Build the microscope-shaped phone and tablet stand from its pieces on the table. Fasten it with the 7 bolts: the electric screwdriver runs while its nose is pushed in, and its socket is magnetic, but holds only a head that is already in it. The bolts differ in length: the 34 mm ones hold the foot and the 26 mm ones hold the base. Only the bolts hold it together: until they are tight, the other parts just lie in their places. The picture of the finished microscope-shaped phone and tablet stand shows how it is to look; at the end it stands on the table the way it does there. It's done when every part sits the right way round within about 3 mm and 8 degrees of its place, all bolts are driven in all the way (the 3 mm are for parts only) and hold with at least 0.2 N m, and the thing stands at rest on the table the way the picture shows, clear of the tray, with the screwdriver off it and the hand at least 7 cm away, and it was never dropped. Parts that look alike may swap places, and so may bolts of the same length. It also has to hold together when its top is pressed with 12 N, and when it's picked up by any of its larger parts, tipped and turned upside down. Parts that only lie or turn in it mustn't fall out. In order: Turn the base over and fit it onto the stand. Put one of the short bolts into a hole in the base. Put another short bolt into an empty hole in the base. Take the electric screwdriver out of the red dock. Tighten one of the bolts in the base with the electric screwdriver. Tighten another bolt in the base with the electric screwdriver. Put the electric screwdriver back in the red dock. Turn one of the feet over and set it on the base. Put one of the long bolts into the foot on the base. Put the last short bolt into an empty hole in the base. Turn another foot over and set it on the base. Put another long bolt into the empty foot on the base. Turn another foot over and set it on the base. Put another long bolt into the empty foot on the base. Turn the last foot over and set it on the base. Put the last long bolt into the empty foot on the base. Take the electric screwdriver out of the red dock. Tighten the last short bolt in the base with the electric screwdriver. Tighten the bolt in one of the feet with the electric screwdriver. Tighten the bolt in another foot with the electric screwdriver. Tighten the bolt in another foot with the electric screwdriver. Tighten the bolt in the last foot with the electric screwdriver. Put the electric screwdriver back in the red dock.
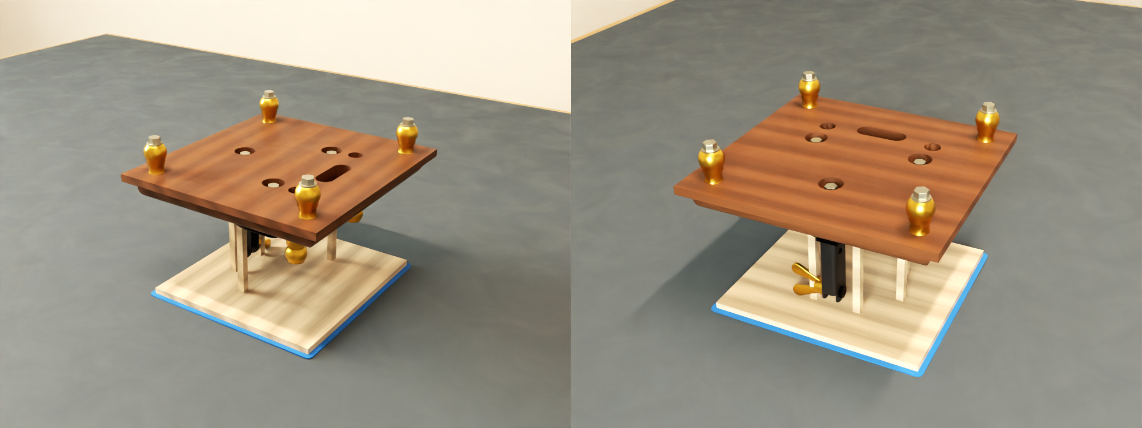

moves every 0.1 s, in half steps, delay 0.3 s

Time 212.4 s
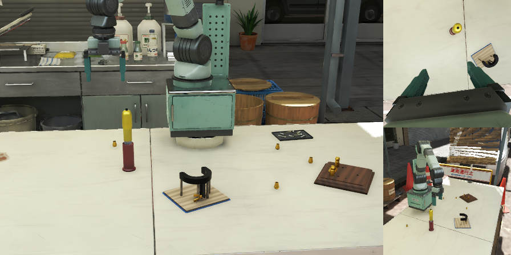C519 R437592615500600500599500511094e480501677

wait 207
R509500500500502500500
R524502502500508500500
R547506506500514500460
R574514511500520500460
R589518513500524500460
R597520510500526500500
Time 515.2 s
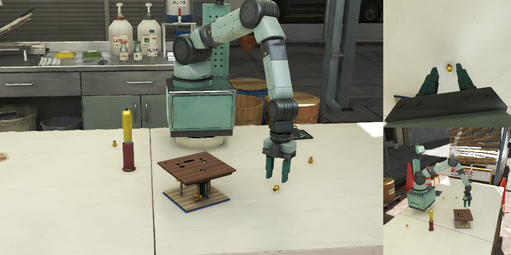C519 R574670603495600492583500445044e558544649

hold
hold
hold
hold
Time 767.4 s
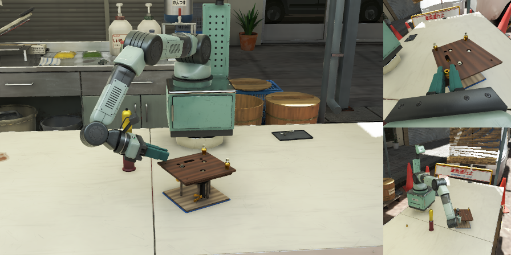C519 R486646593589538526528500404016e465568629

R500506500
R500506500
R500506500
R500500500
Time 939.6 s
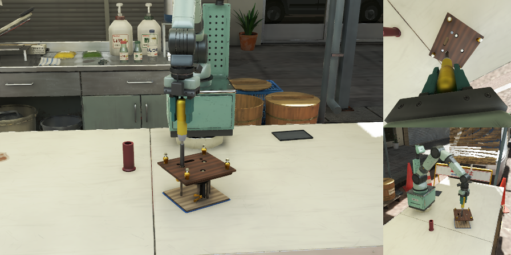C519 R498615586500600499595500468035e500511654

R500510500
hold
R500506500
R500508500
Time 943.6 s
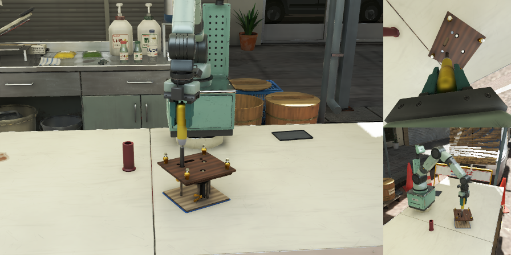C519 R497618586500600500595500468035e500513652

R500510500
hold
hold
hold
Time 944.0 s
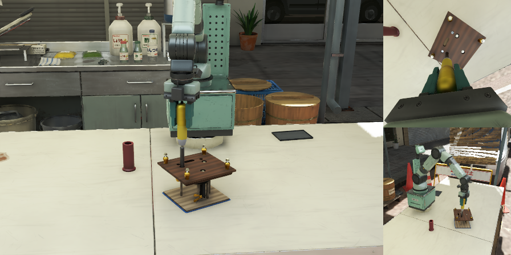C519 R497618586500600500595500468035e500513652

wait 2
Re524502497
hold
R502508501
R500506500
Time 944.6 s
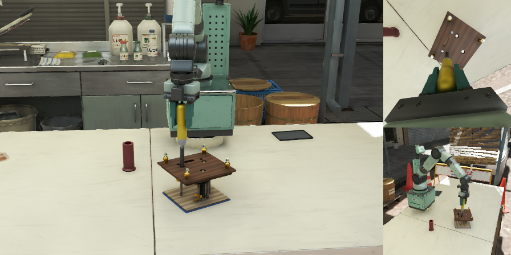C519 R497618586500600500595500468035e500513652

R500502500
R500498500
R500496500
R500494500
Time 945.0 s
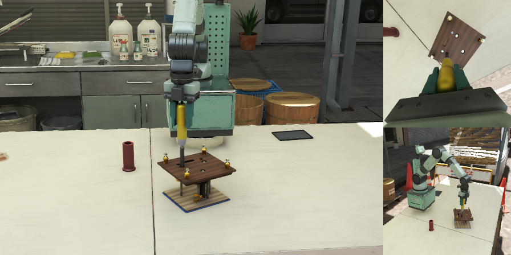C519 R497618586500600500595500468035e503513652

R500492500
R500488500
R500486500
R500490500
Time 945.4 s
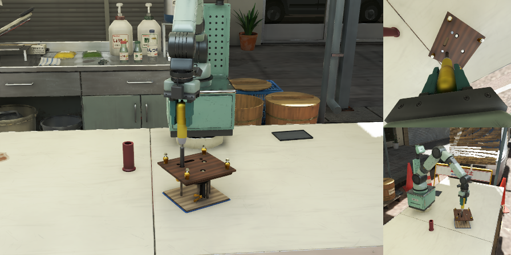C519 R497617586500600500595500468035e503512653

hold
hold
hold
hold
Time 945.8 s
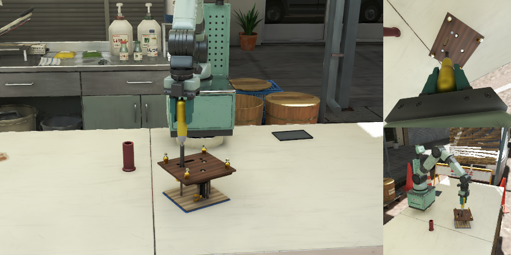C519 R498615586500600499595500468035e503511654

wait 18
R500496500
R500490500
R495480502
R484466507
R475458511
R471460516
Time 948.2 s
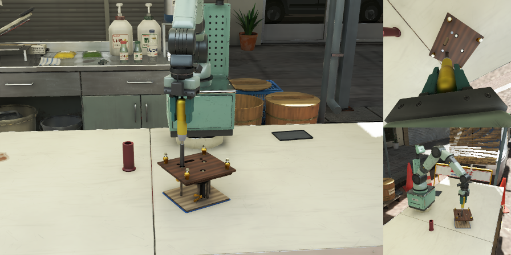C519 R497614586500600499595500468035e503511654

R470466517
R475478516499500502500
R482486513
R490494506
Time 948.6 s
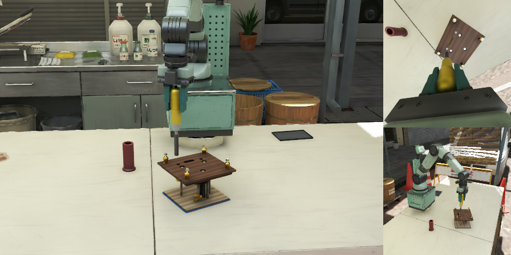C519 R492606589500600499595500468035e501508659

R495498502
hold
hold
hold
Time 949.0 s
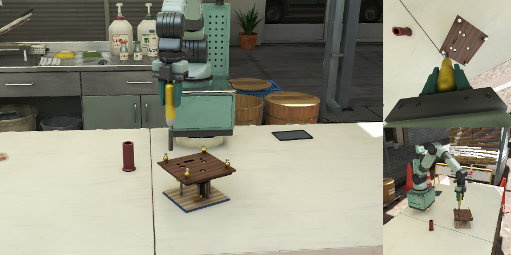C519 R489604591499600499595501468035e500506662

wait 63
R499498502
R496500503
R495500504
R494502503
R491502504
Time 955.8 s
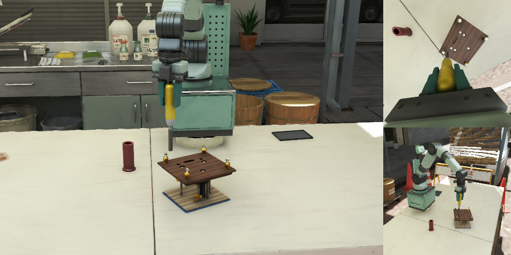C519 R489604591499600499595501468035e500506662

R489502503
R489500503
R489500503
R492502502
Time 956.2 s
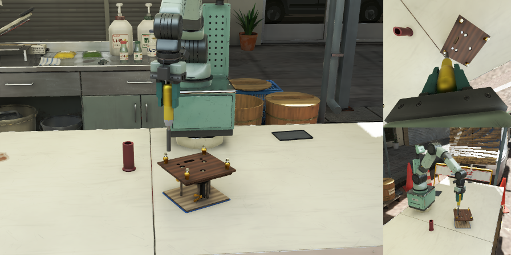C519 R487605592499600499595501468035e499506662

R495504502
R496506503
hold
R499504502
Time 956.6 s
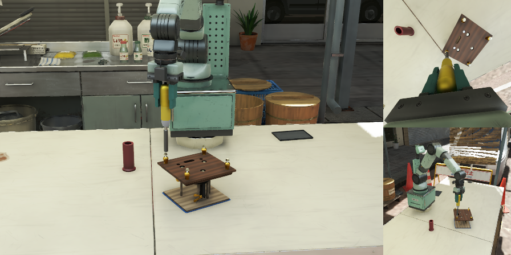C519 R485606592499600499595501468035e498506662

R500504500
R500504500
R500498500
hold
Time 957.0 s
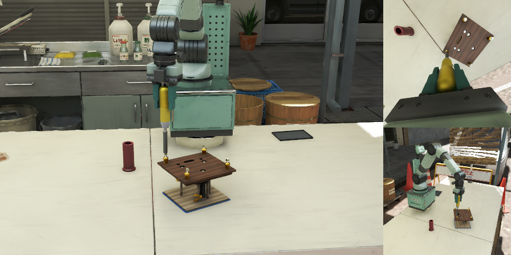C519 R485607592499600499595501468035e498506662

hold
hold
hold
hold
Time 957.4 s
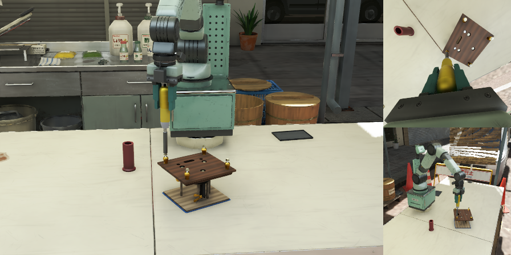C519 R485607592499600499595501468035e498506661

hold
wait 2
R499502502
R499506502
R499510502
